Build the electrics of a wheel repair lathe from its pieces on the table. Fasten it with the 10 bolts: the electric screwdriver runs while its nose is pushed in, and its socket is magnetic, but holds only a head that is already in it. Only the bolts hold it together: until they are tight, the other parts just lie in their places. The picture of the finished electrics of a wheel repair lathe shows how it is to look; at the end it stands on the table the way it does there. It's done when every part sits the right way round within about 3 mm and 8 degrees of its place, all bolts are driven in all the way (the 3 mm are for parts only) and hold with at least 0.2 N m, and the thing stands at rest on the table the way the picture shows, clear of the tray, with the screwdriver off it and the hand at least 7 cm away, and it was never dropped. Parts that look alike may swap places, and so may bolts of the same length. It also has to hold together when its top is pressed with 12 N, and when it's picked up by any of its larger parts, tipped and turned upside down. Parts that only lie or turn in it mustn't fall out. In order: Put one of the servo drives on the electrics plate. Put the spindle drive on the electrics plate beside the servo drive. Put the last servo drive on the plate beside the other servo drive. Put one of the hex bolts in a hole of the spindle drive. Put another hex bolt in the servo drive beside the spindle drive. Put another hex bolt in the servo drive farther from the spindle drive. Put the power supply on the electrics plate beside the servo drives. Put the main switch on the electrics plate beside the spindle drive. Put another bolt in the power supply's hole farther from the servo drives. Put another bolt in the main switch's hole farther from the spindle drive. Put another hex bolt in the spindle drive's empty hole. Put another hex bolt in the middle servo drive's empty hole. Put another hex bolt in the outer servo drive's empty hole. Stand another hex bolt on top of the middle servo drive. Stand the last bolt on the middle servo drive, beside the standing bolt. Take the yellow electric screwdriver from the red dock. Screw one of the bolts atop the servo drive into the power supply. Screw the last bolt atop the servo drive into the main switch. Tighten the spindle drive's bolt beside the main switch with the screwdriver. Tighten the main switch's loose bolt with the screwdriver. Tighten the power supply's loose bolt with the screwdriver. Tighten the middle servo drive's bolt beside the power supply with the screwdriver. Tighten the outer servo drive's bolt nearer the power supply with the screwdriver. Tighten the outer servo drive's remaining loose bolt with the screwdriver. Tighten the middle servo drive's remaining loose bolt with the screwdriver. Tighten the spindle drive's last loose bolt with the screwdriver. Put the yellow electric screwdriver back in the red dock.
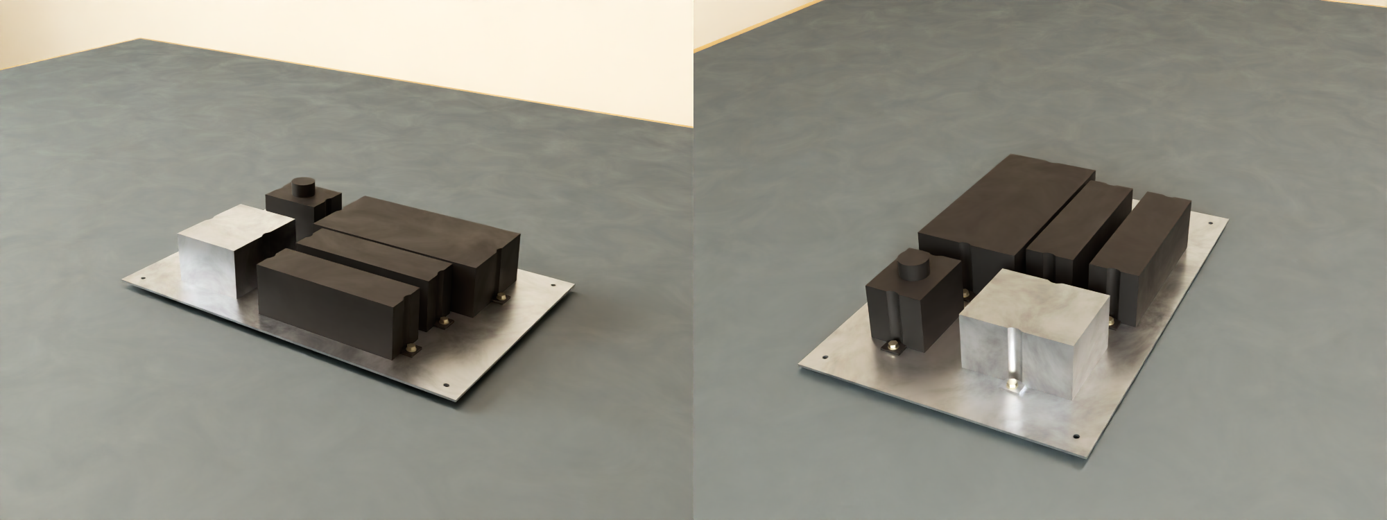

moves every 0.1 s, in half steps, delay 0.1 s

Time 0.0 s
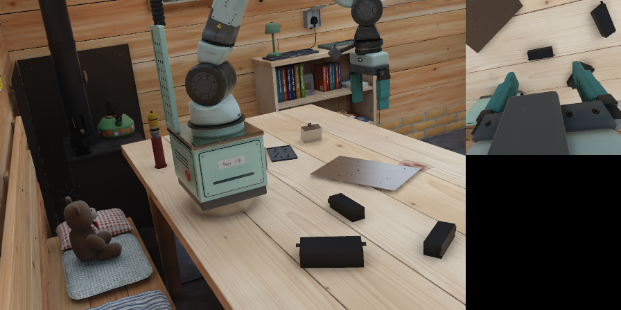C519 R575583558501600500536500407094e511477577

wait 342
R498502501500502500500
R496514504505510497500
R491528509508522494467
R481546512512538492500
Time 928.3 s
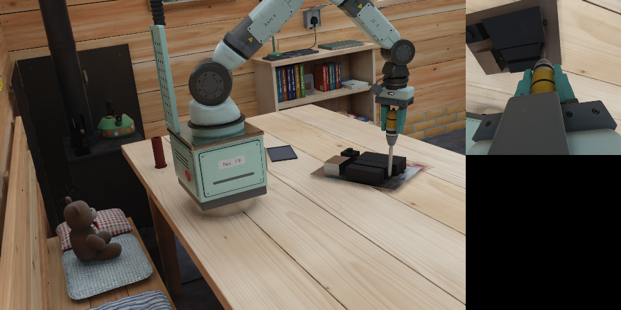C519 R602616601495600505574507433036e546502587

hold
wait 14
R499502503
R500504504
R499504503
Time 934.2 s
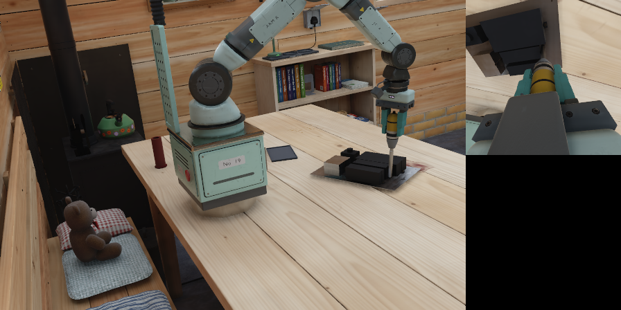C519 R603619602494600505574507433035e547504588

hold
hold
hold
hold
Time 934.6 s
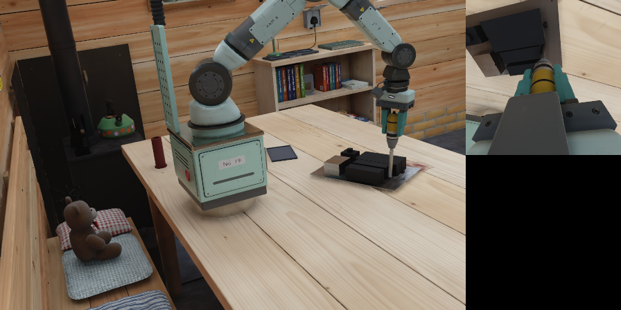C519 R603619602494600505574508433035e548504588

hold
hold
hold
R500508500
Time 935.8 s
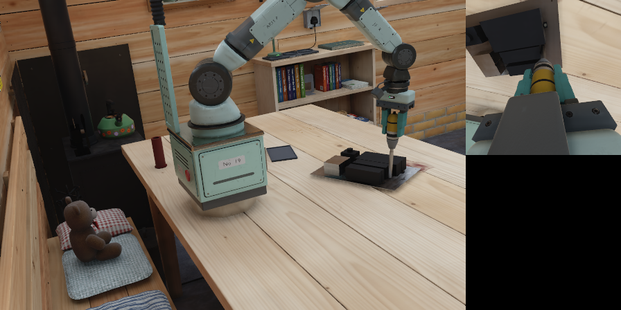C519 R603619602494600505574508433035e548505588

hold
hold
hold
hold
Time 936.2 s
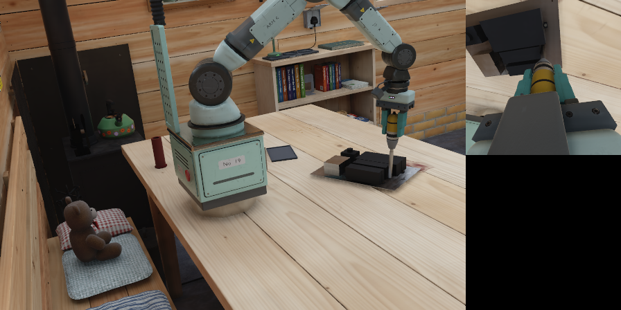C519 R603619602494600505574508433036e548505588

R500508500
hold
hold
hold
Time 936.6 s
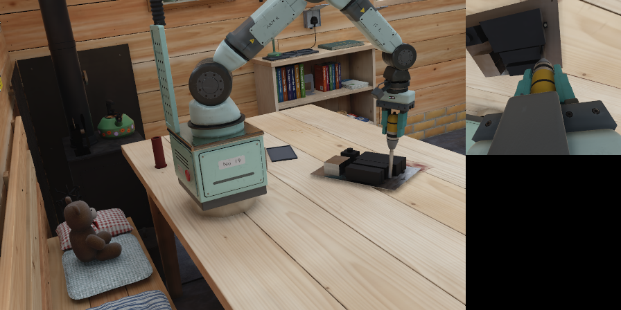C519 R603619602494600505574508433036e548505588

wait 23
R501504502
R501500502
R501498502
R501498502
hold
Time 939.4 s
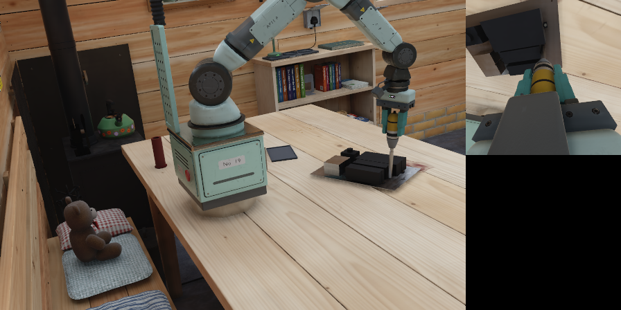C519 R603618602494600505574508433036e548505588

hold
R501504502
R501508502
R501510502
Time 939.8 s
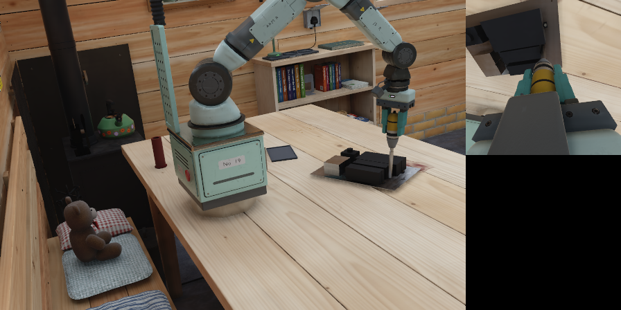C519 R603618602494600505574508433036e548505588

R500512500
hold
hold
hold
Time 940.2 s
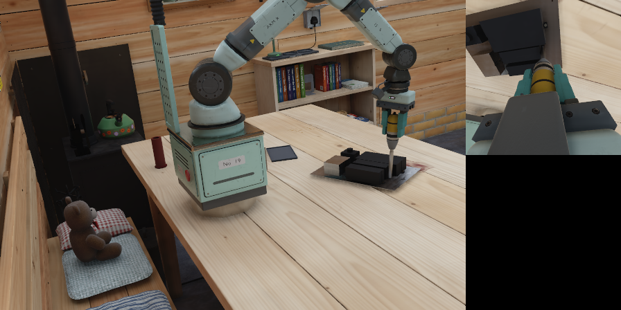C519 R603619602494600505574508433036e548505588

hold
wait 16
R501506502
R501500502
R501494502
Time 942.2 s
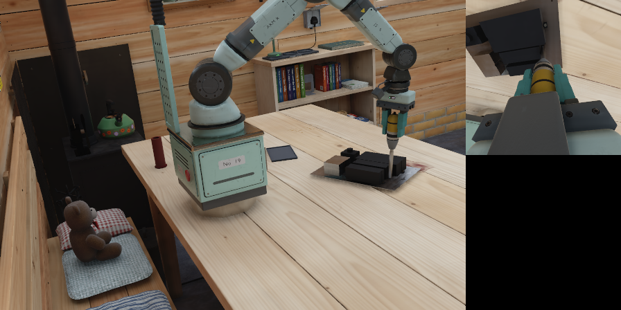C519 R603619602494600505574508433036e548505588

R501492502
R503488501
R503470501
R502456499
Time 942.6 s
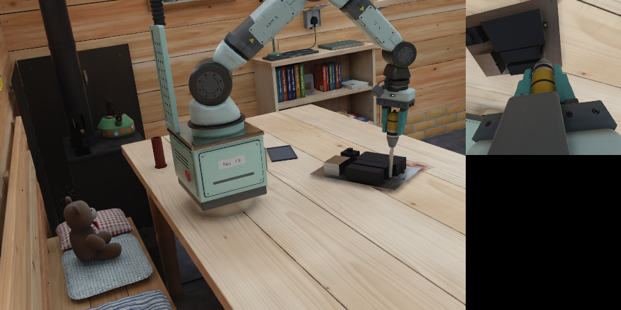C519 R603617602494600505574508433036e547504588

R501454497
R504458500
R515468508
R530478516
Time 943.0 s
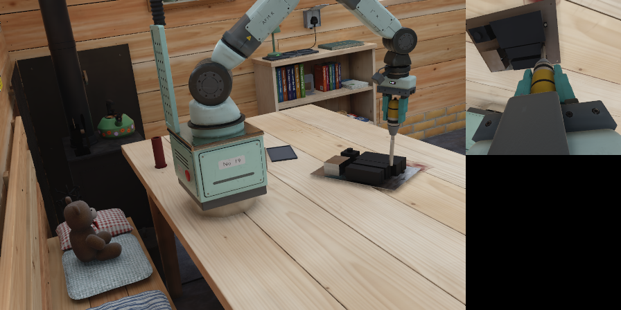C519 R604608602495600506574508433036e544500587

R545486527498500501500
R549492531
R538502528
R524506517
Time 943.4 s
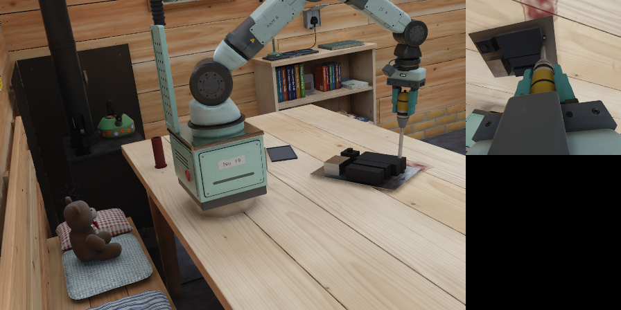C519 R613605608494600505574508433036e547504590

R513504509
hold
hold
hold
hold
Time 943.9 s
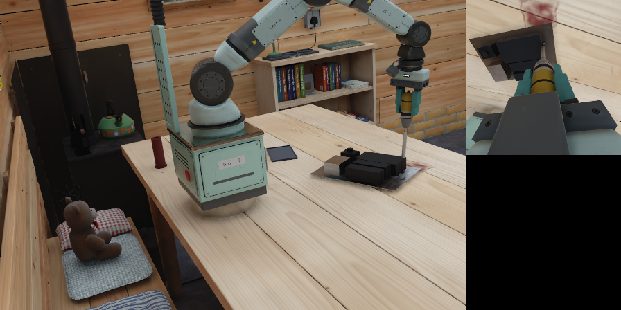C519 R616606610494600505574507433036e550508592

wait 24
R499502498
R499506494
R499514494
R497522499
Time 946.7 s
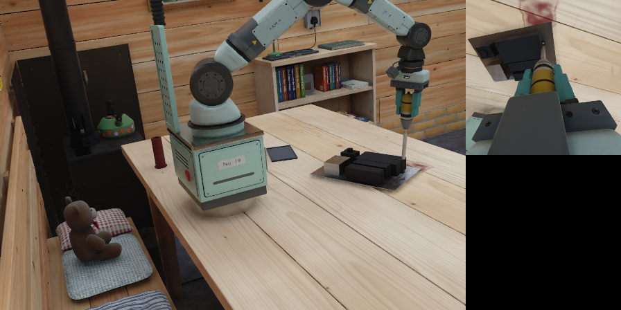C519 R615607609494600505574507433036e550508592

R497528504
R497528504
R498524501
R499516498
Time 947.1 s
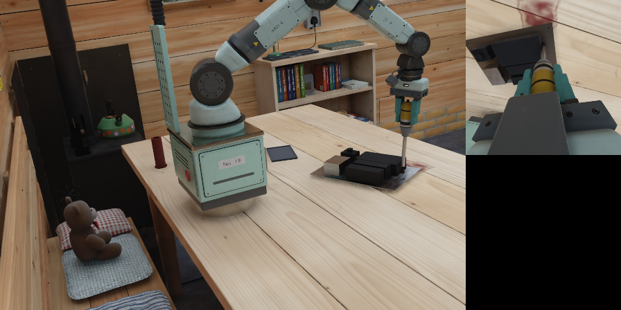C519 R615614609494600505574507433036e552510592

R500508500502500499500
hold
hold
hold
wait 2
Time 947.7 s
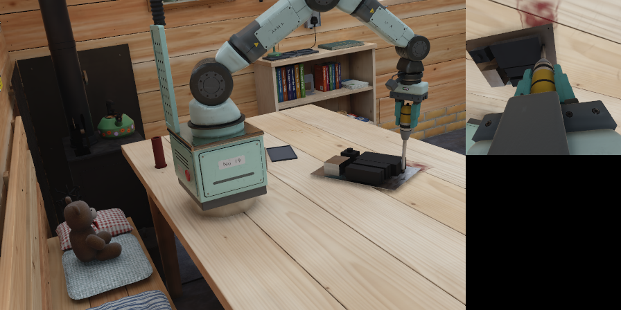C519 R615616609495600506574508433036e552511592

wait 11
R498500501
R497504499
R499508498
R501506497
hold
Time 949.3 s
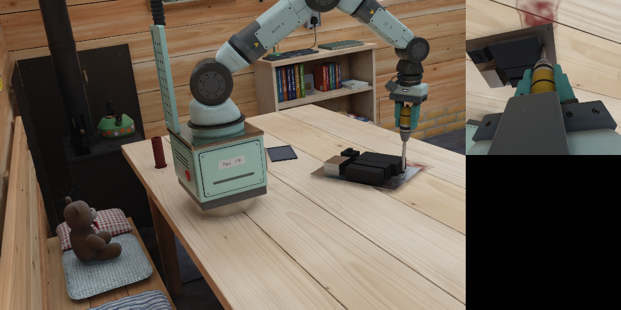C519 R615617609495600506574508433036e552512592

R502502499
R502502499
R502504499
R502506499
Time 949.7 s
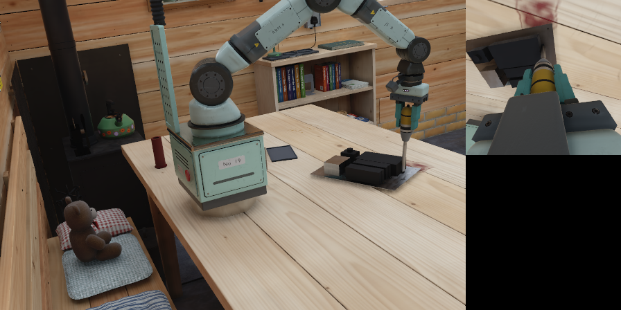C519 R615617609495600506574508433036e553512591

R500510500
R500512500
hold
R499508498
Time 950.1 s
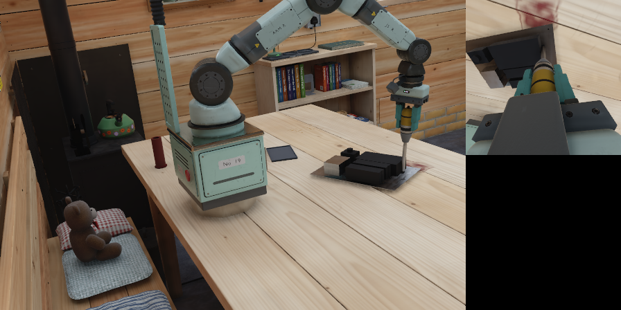C519 R615618609494600506574509433036e553513591

hold
hold
hold
hold
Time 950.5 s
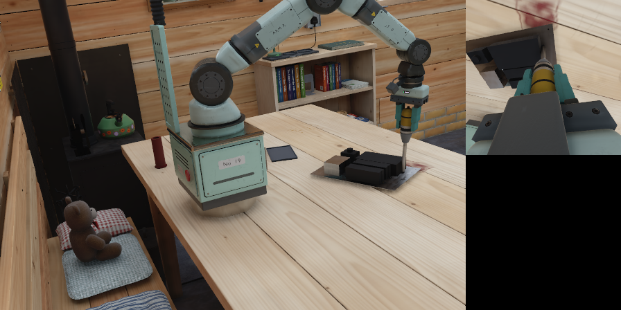C519 R615618609494600506574508433036e553513591

hold
hold
hold
R500506500
